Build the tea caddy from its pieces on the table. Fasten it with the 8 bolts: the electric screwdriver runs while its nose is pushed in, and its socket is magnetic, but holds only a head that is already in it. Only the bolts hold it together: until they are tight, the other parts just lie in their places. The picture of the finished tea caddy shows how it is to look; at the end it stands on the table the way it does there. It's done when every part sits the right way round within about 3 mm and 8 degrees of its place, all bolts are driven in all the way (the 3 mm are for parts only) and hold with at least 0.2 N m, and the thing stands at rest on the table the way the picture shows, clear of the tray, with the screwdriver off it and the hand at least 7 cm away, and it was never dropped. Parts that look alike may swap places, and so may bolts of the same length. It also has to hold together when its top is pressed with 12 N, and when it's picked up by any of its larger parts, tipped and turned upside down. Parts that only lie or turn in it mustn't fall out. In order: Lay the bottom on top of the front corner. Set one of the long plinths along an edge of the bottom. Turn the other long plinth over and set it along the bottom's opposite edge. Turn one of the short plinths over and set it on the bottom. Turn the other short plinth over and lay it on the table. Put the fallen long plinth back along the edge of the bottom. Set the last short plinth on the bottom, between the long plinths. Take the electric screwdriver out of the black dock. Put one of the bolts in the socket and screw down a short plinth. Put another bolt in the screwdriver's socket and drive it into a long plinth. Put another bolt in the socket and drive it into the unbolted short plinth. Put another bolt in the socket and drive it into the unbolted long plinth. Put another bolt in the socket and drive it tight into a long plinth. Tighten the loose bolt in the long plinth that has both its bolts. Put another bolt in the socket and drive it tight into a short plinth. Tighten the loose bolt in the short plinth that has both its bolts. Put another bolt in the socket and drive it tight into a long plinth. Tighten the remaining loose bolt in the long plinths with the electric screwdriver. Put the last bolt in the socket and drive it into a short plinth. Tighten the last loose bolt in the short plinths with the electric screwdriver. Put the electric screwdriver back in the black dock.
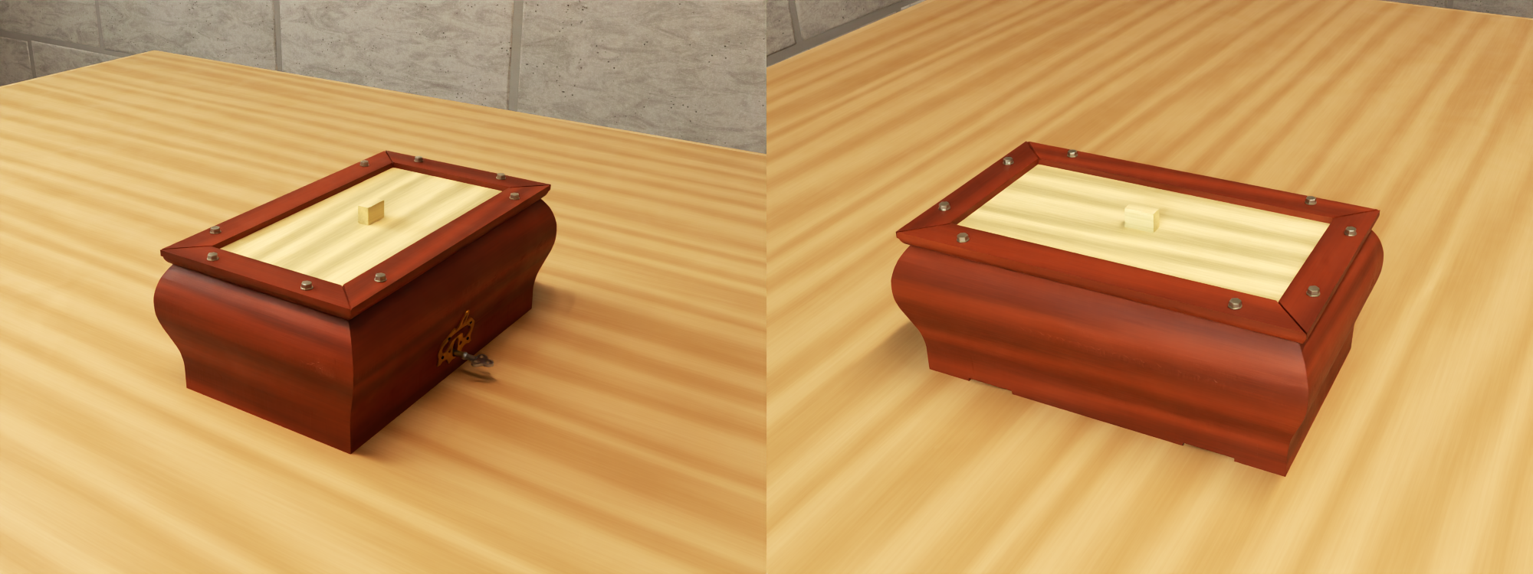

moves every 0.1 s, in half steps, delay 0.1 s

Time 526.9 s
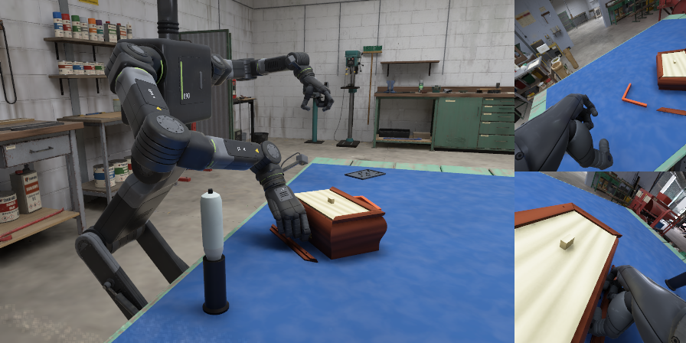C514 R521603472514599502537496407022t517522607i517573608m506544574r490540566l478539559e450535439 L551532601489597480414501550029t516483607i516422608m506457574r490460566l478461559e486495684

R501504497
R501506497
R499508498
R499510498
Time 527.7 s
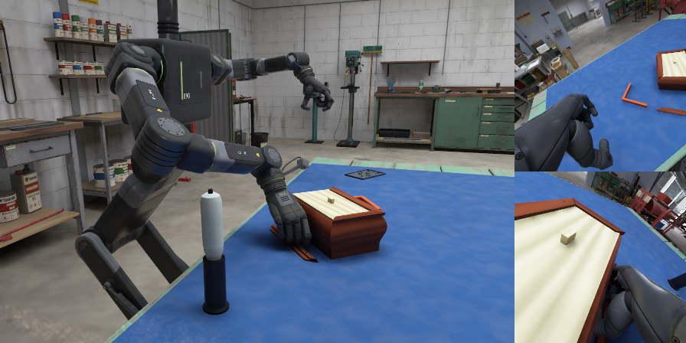C514 R522606471514599502537496407022t517522607i517573608m506544574r490540566l478539559e450537440 L551532601489597480414501550029t516483607i516422608m506457574r490460566l478461559e486495684

R496508500
R497498499t500499500
hold
hold
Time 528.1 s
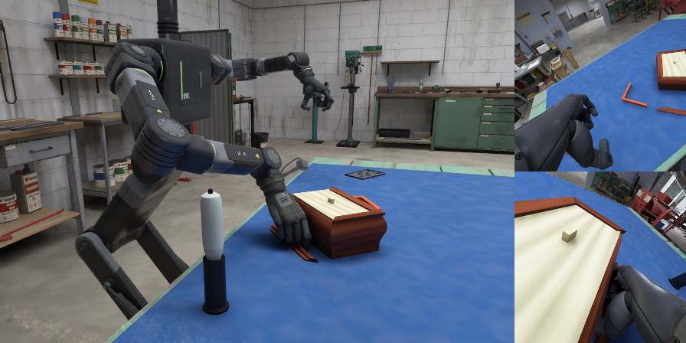C514 R521606472514599502537496407022t517522606i517573607m506544574r490540566l478539559e450537440 L551532601489597480414501550029t516483607i516422608m506457574r490460566l478461559e486495684

hold
hold
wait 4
R495496498
R492496497
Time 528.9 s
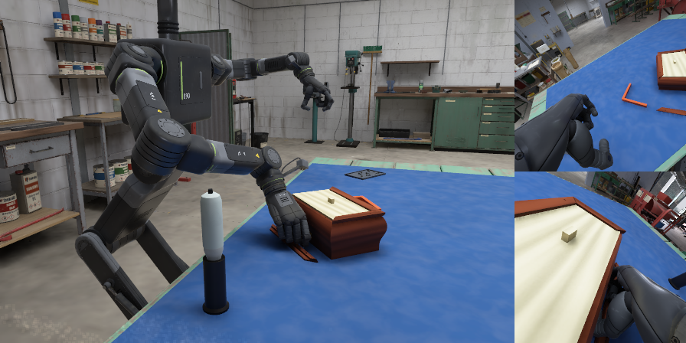C514 R521606472514599502537496407022t517521606i517573607m506544574r490540566l478539559e450537440 L551532601489597480414501550029t516483607i516422608m506457574r490460566l478461559e486495684

R486496492
R481496490
R476498488
R476500488
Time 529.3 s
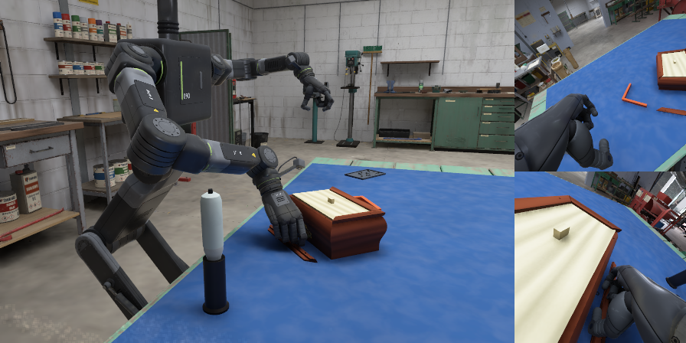C514 R518606470514599502537496407022t517521606i517573607m506544574r490540566l478539559e447536438 L551532601489597480414501550029t516483607i516422608m506457574r490460566l478461559e486495684

R477500490
R477500490
R477498492
R482492492
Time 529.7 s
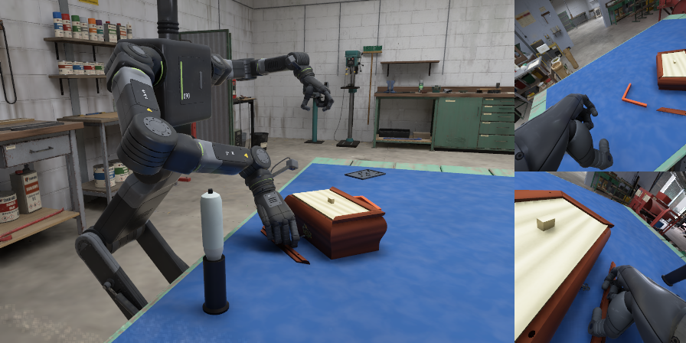C514 R513606468514599502537496407022t517521606i517573607m506544574r490540566l478539559e443536436 L551532601489597480414501550029t516483607i516422608m506457574r490460566l478461559e486495684

R492478495
R499464498
R502464499
R504474499498500501500
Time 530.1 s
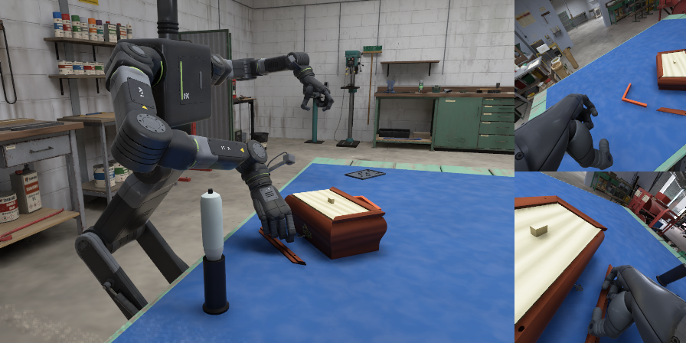C514 R512600468514599502537496407022t517521606i517573607m506544574r490540566l478539559e442533435 L551532601489597480414501550029t516483607i516422608m506457574r490460566l478461559e486495684

R501486497
hold
R499498498
hold
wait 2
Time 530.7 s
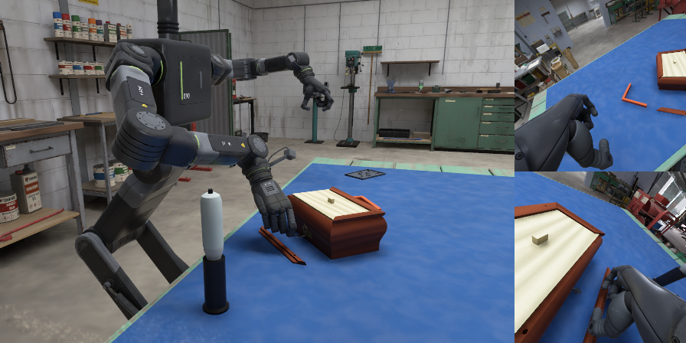C514 R513598468514599501537496407022t517521606i517573607m506544574r490540566l478539559e442533434 L551532601489597480414501550029t516483607i516422608m506457574r490460566l478461559e486495684

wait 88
R500500500
R501504502e506496500
R503508503
R504514505
R505518507
R502520506502500499500
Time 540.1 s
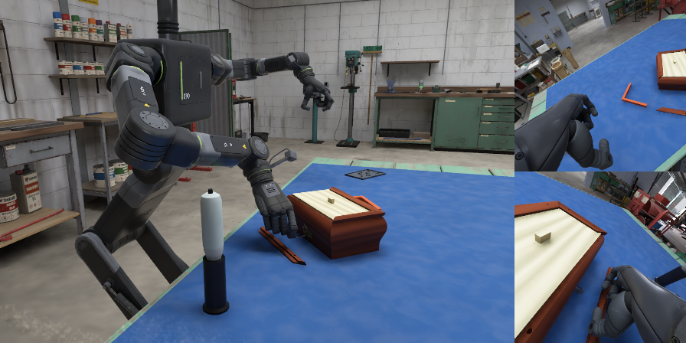C514 R513601469514599501537496407022t517521606i517573607m506544574r490540566l478539559e444534435 L551532601489597480414501550029t516483607i516422608m506457574r490460566l478461559e486495684

R501518504
R499514503
R498510501
R492508497
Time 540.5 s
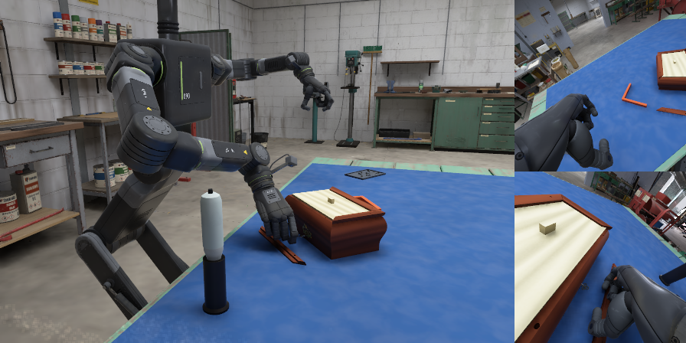C514 R514604470514599502537496407022t517521606i517573607m506544574r490540566l478539559e444535436 L551532601489597480414501550029t516483607i516422608m506457574r490460566l478461559e486495684

R487506494
R481502490
R480500488
R481496490
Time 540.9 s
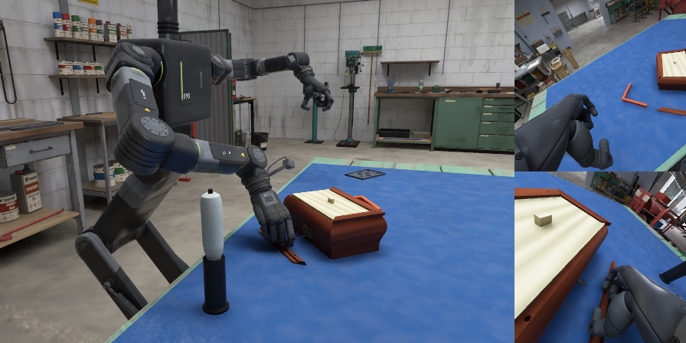C514 R511605469514599502537496407022t517521606i517573607m506544574r490540566l478539559e441535435 L551532601489597480414501550029t516483607i516422608m506457574r490460566l478461559e486495684

R485492493
R490480495
R497468497
R501466497
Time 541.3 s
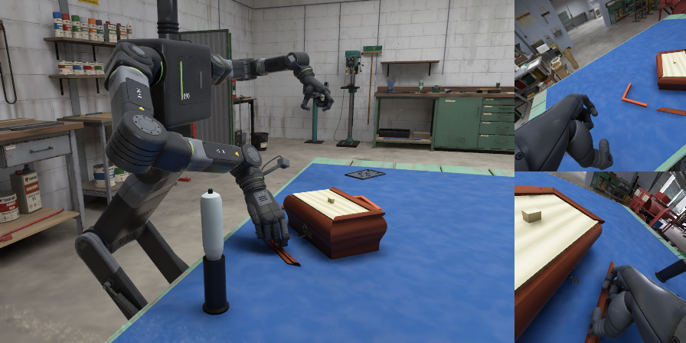C514 R508603467514599502537496407022t517521606i517573607m506544574r490540566l478539559e439533434 L551532601489597480414501550029t516483607i516422608m506457574r490460566l478461559e486495684

R503474501
R501486502
hold
hold
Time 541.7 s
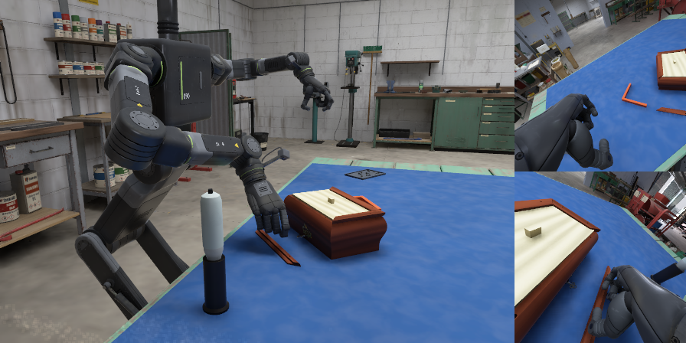C514 R509598468514599502537496407022t517521606i517573607m506544574r490540566l478539559e439532433 L551532601489597480414501550029t516483607i516422608m506457574r490460566l478461559e486495684

hold
hold
hold
hold
hold
hold
R499498498
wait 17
Rt500502500i500498500
R500492500m500500499
R502482499t500505499i500496499m500500497r500501498l501500498e507488495
R501464497t500507498i501494498r500500497
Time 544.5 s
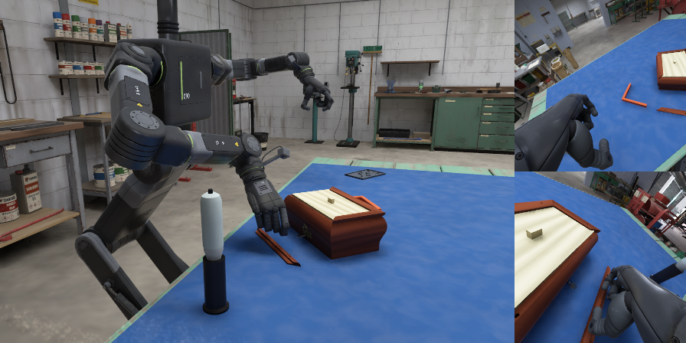C514 R509597468514599502537496407019t517524606i517570607m506544573r490540565l479539559e440532433 L551532601489597480414501550029t516483607i516422608m506457574r490460566l478461559e486495684

R500452496501498502500t500499500i500501500m500500501r500500501l500500501
R500446494499486503500t500497501
R500448489499472503500
R497454482497456503500
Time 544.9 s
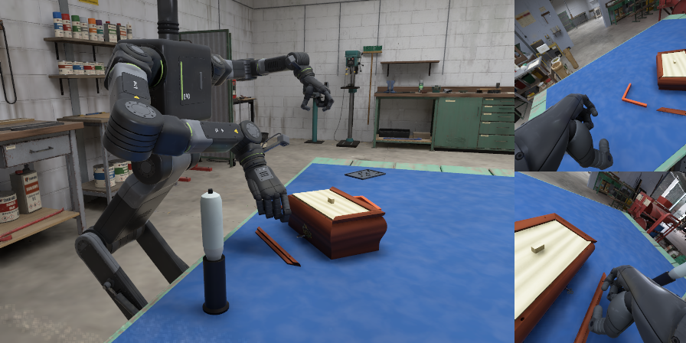C514 R509587467513599502546496411019t517524606i517571607m506544574r490540566l479539560e438526430 L551532601489597480414501550029t516483607i516422608m506457574r490460566l478461559e486495684

R497460475497444503500
R497466475495438504500e440442472
R500470477495436504500
R498476477495436504500
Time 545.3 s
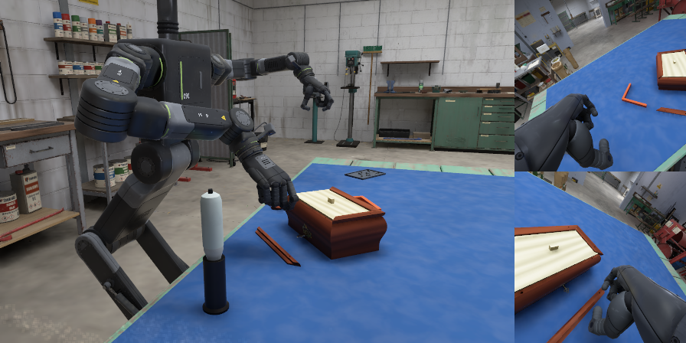C514 R508579461509600503578495438019t517523606i517571607m506544574r490540566l479539560e427515424 L551531601490598480414501550029t516483607i516422608m506457574r490460566l478461559e486495684

R497484475497438503500
R496490474496438501500
R496496474494436502500
R496504474494434500500
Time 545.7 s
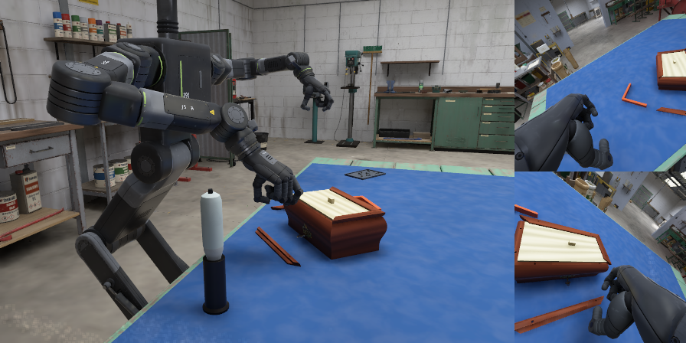C514 R508577455505600503597496477019t517523606i517571607m506544574r490540566l479539560e417509422 L551532601489597480414501550029t516483607i516422608m506457574r490460566l478461559e486495684

R499512475494436500500
R499518475494436500500
R500520477495440498500
R499516481495450498500
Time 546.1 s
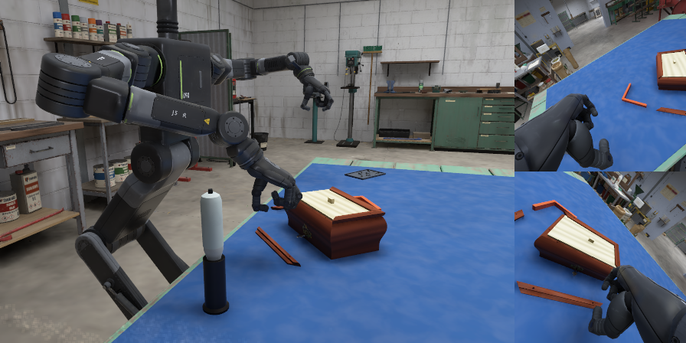C514 R508580450504600501598496521019t517523606i517571607m506544574r490540566l479539560e415506422 L551532601489598480414501550029t516483607i516422608m506457574r490460566l478461559e486495684

R499512487497464499500
R498506494497480499500
R499502496500492500500
R500500500500498500500
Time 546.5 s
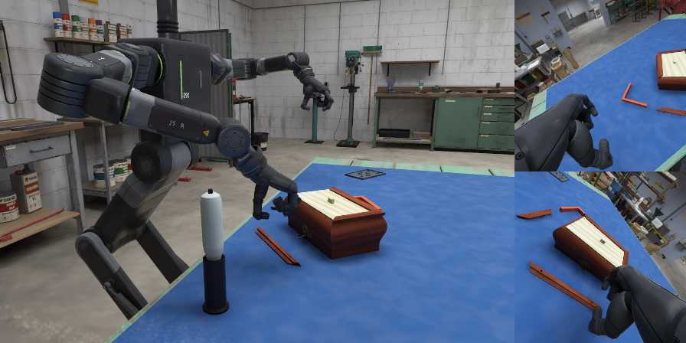C514 R508582448505600500593496537019t517523606i517571607m506544574r490540566l479539560e416507422 L551532600489598480414501550029t516483607i516422608m506457574r490460566l478461559e486495684

R500500500
hold
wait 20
R500502504
R496508512
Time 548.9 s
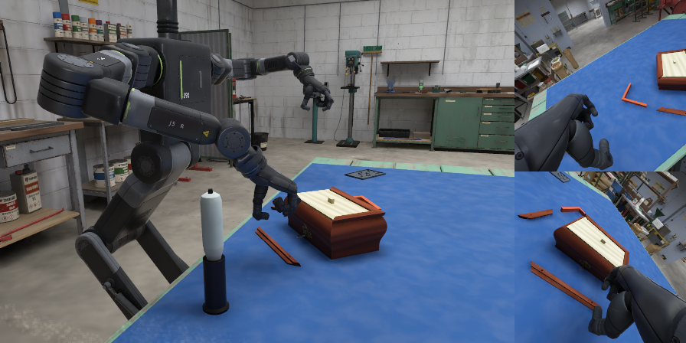C514 R508582448505600500593496537019t517523606i517571607m506544574r490540566l479539560e416507422 L551532601489598480414501550029t516483607i516422608m506457574r490460566l478461559e486495684

R494518524
R495528536
R494540552
R492552563500498500500e527522503
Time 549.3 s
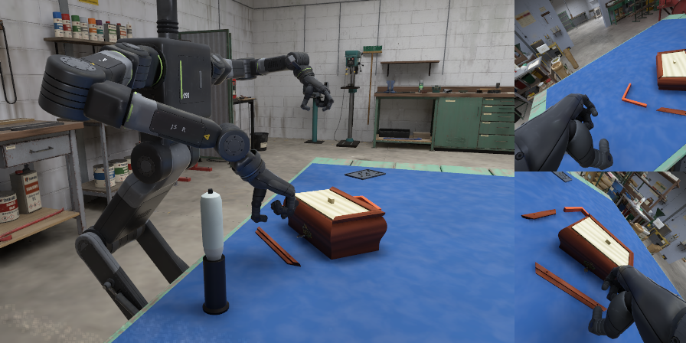C514 R507587454505600500593496538019t517523606i517571607m506544574r490540566l479539560e418509422 L551532601490598480414501550029t516483607i516422608m506457574r490460566l478461559e486495684

R490554564
R491548555
R492540541
R495534526
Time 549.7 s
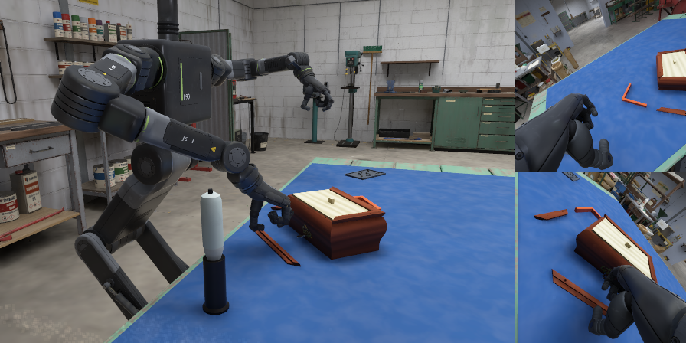C514 R505597466505600500592496538019t517523606i517571607m506544574r490540566l479539560e423515423 L551532601490598480414501550029t516483607i516422608m506457574r490460566l478461559e486496684

R498524511
R499516503
R499508498
hold
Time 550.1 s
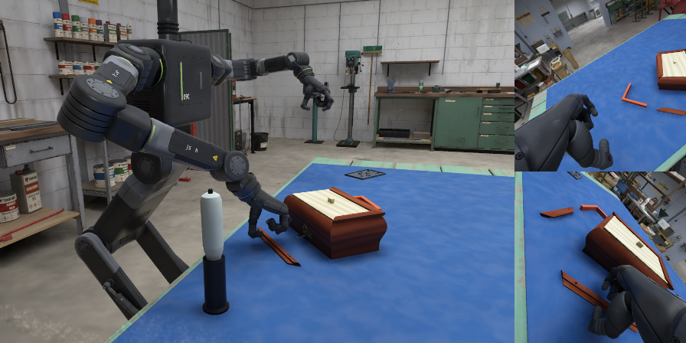C514 R505602468505600500592496538019t517523606i517571607m506544574r490540566l479539560e424518424 L551532601490598480414501550029t516483607i516422608m506457574r490460566l478461559e486495684

hold
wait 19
R502502499
R502506499
R502508499
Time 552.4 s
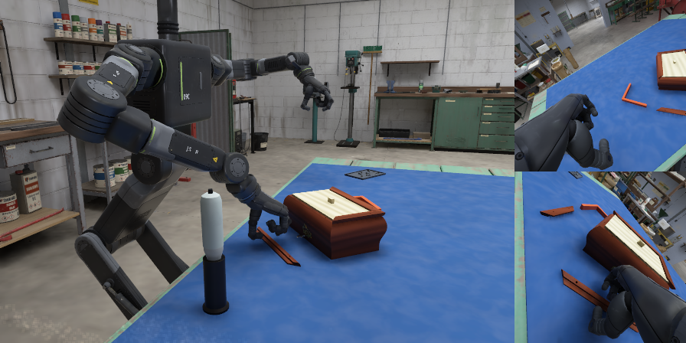C514 R505603468505600500592496538019t517523606i517571607m506544574r490540566l479539560e424518424 L551532601489598480414501550029t516483607i516422608m506457574r490460566l478461559e486495684

R502508499
R504508499
R504508499
R504508499
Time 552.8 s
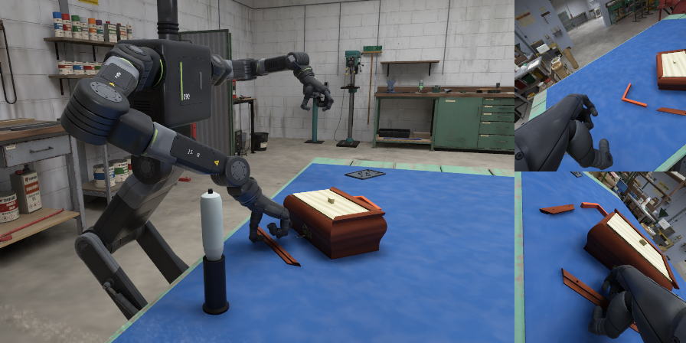C514 R506605468505600500592496538019t517523606i517571607m506544574r490540566l479539560e425519425 L551532601489598480414501550029t516483607i516422608m506457574r490460566l478461559e486495684

R502510499
R500512500
R500512500
R500500500i500500501
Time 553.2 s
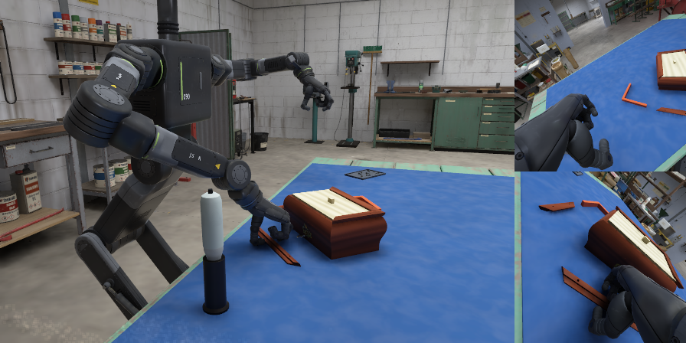C514 R506606468505600500592496538019t517523606i517571607m506544574r490540566l479539560e426520425 L551532601490598480414501550029t516483607i516422608m506457574r490460566l478461559e486495684

hold
hold
R499500498
hold
hold
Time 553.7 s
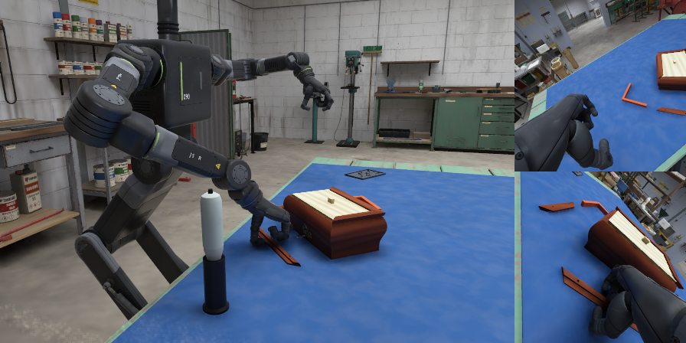C514 R506606468505600500592496538019t517523606i517571607m506544574r490540566l479539560e426520425 L551532601489597480414501550029t516483607i516422608m506457574r490460566l478461559e486496684

hold
hold
hold
Ri499501501
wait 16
Rt500501500i500499500
Rt500503499i500497499m500500499r500500499l500500499
R499502498t500506499i501494498m500500497r500500497l501500497
Rt501507498i501493498
Rt501506499m500500497r500500497l501501497
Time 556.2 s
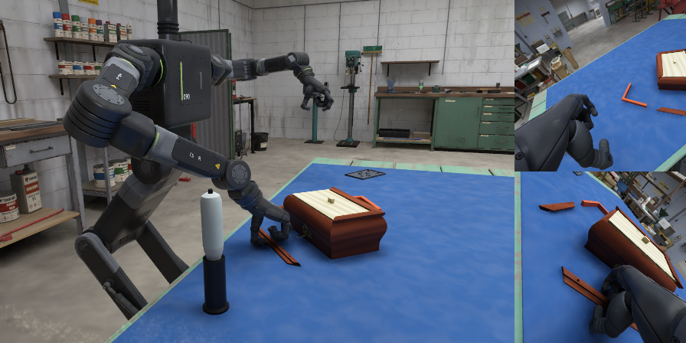C514 R506606468505600500592496538013t517527605i517567606m506544572r490540564l479539558e426520425 L551532601489597480414501550029t516483607i516422608m506457574r490460566l478461559e486496684

Rt501504499i501496499m500500497r500500497l501500497
R500500500t500503500m500500497
R500502500t500504499i500496499m500500497r500500497l500500498
Ri500497500m500500497l500500498
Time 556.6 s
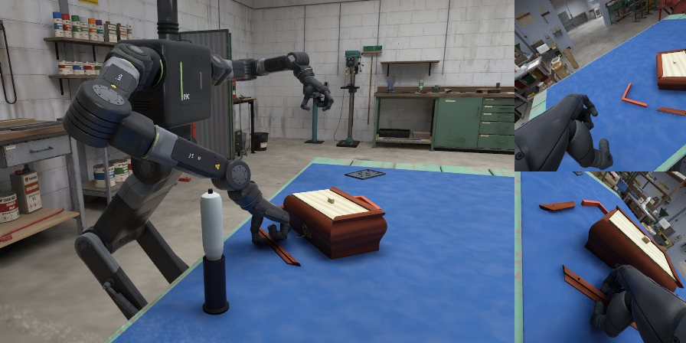C514 R506606468505600500592496538008t518531605i518564606m507544568r491540561l480539555e426520425 L551532601489598480414501550029t516483607i516422608m506457574r490460566l478461559e486495684

R500504500t500502500i500498501m500500497r499500497l500500498
Rt500501500i500499501m500500497r499501498l500501499
Rt500500501m500500499r499502500
R500502500t500502500i500498500m500500501l500501501
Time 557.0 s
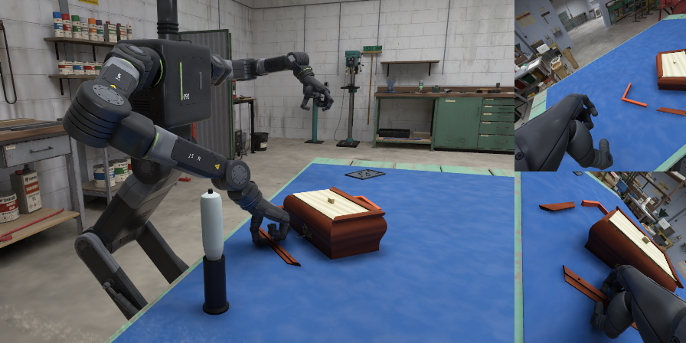C514 R506606468505600500592495538008t517531606i518564607m507544565r490541558l479540553e425520425 L551532601490598480414501550029t516483607i516422608m506457574r490460566l478461559e486495684

Rt501505498i501495498r500501500l500501500
Rm500501499r500501499l500501499
Rt501507498i501494498r500501498
Rm500501498l500500499
Rr500501498l500500499
Rm500500499
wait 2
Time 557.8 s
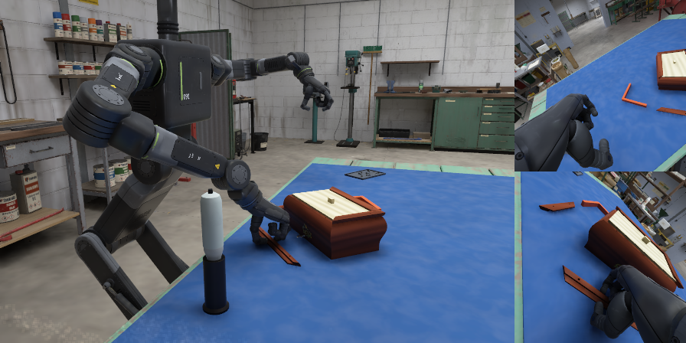C514 R506606468505600500592496538008t517531606i518563607m507545563r490543556l478541551e426520425 L551532601490598480414501550029t516483607i516422608m506457574r490460566l478461559e486495684

hold
hold
Re468546512
hold
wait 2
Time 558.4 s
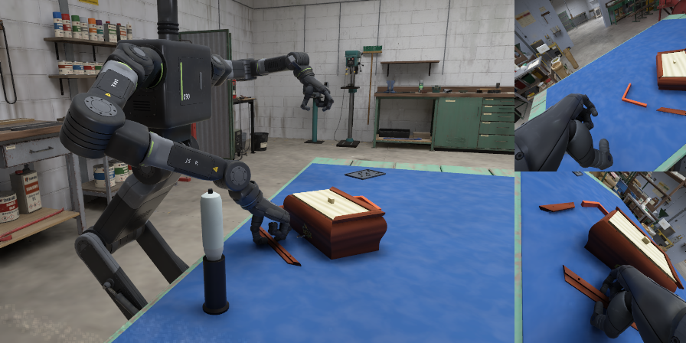C514 R506606468505600500592495538008t517531606i518564607m507545563r490543556l478541551e422526426 L551532601489597480414501550029t516483607i516422608m506457574r490460566l478461559e486496684

hold
Ri501493497
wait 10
R499500496
R499496496
R499484498
R501470502
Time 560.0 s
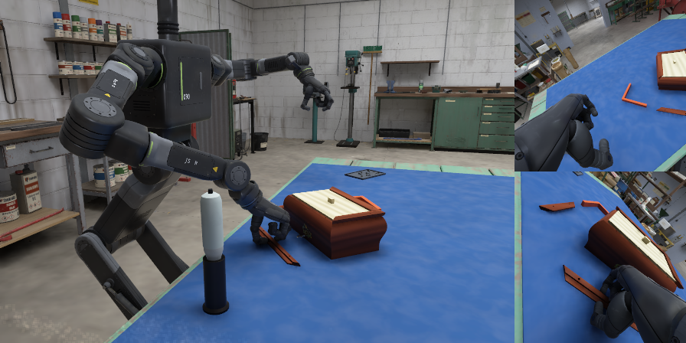C514 R506606468504600500592496538008t518531606i518563607m507545563r490543556l478541551e421525426 L551532601489597480414501550029t516483607i516422608m506457574r490460566l478461559e486496684

R503460501t500507497
R501458502
R500464500
R500474500
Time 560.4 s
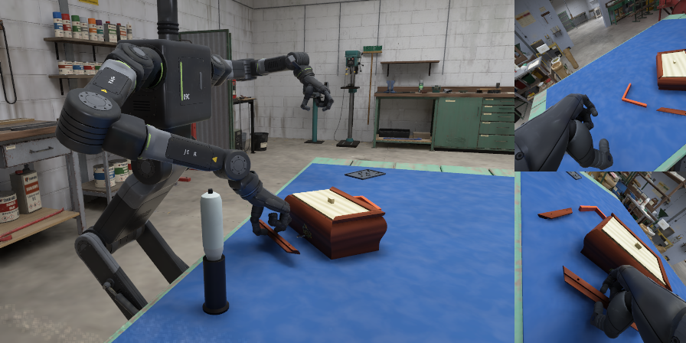C514 R506598468505600500592496538008t518531607i518563607m507545563r490543556l478541551e420522425 L551532601489598480414501550029t516483607i516422608m506457574r490460566l478461559e486496684

R502484499
hold
R499498498
Ri501494498
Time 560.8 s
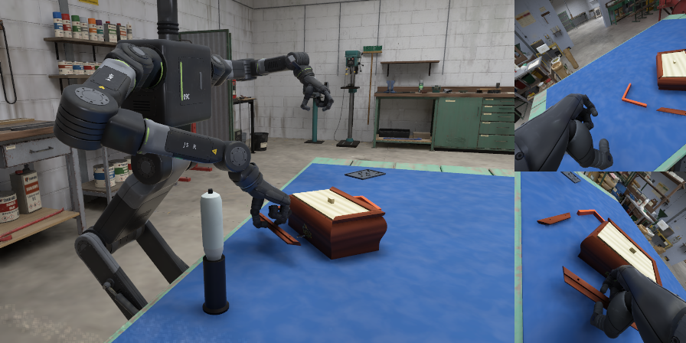C514 R506596468505600500592496538008t518531607i518563607m507545563r490543556l478541551e420521425 L551532601489598480414501550029t516483607i516422608m506457574r490460566l478461559e486496684

hold
hold
hold
hold
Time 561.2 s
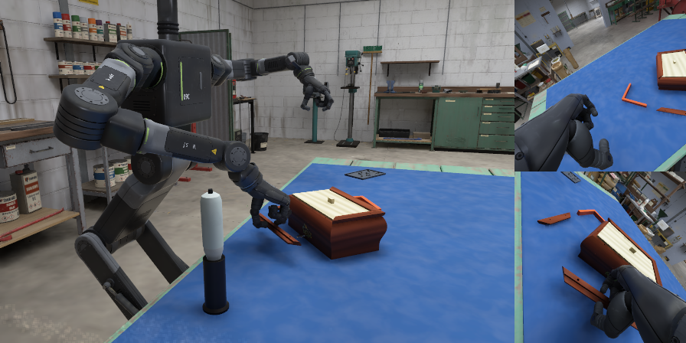C514 R506596468505600500592496538008t517531607i518563608m507545563r490543556l478541551e420521425 L551532601489598480414501550029t516483607i516422608m506457574r490460566l478461559e486496684

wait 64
Lt500499500
R500494500 L499500496497496503500t501495500i501504500
R500484500 L498504494494490507500
R500464500 L495508491490484512500i501505500
R500444500502502499500 L491512488486478518500t500500499i500502499r500500499
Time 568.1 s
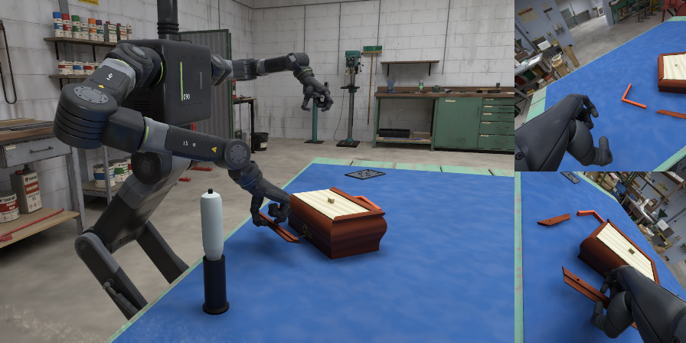C514 R506592468505600500592496538008t517531607i518563608m507545563r490543556l478541551e419520424 L551532600486596476411499545022t517479607i517426608m506457574r490460566l478461559e486495684

R502430506503504501500 L489514487483474522500t500498499i500503499m500500497r500500497l501499498
R505424509505508502500i501493497 L489516487483474522500t500497499i500503499
R513430517511514506500 L489516487483474522500m500500497r500500497l501500497
R522440524515520507500 L489516487483474522500t500501501i500499501m500500499r500500499l500501500
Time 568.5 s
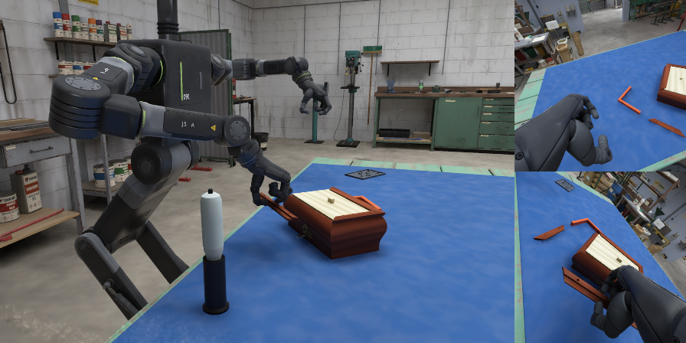C514 R507578470503600503594496533008t517531607i518563608m507545563r490543556l478541551e419516423 L549535597478589461405489529018t517476606i517430607m506457571r490460563l479460557e485495684

R527454532519526510500 L491516486483474524500i500499501m500500503r500500502l500500502
R526464535520528512500e537502503 L491518486484476525500l500500502
R527466537521530511500 L491518486485476527500l500500502
R528466539521530509500 L491516486485476527500r500500501
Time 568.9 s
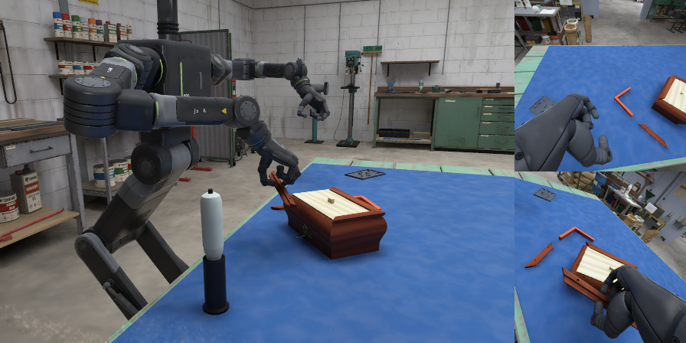C514 R512570478498598517599500513008t517531607i518563608m507545563r490543556l478541551e426516424 L547539594471579447404475514020t517478607i517429608m506457574r490460565l479461559e485495684

R528468539521528509500 L489516487485478527500
R527468537521528511500 L488518485485478527500
R525470538521530511500 L489520483485478527500
R521470539521530511500 L489518483485480527500
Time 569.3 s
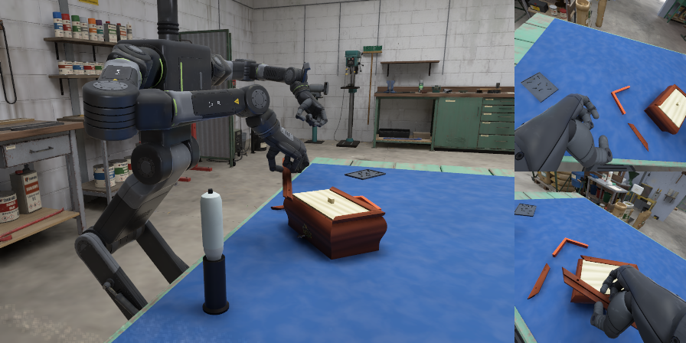C514 R517564487496595532600506493008t517531607i518563608m507545563r490543556l478541551e434518426 L546543592466567434410457503020t517478607i517429608m506457574r490460566l479461559e486496684

R519474540522528513500 L489516483484482530500
R521474539522526513500 L487516483484484530500
R522476541522526513500 L487516482484486530500
R523478543522528513500 L487518482482486531500
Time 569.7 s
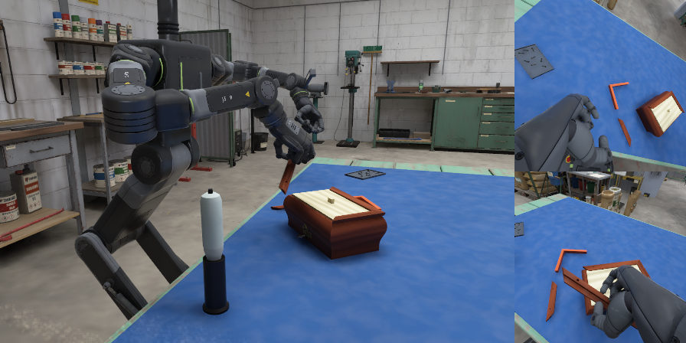C514 R521558497496588548595518476008t517531607i518563608m507545563r490543556l478541551e442520429 L544546588463551422421439499020t517478607i517429608m506457574r490460566l479461559e487498683

R524482540522528513500 L487520483482486531500
R526484539522526513500 L485522484482486531500
R523484538522526513500e538506520 L485520482479488529500
R524484540522526513500 L483522479477490528500
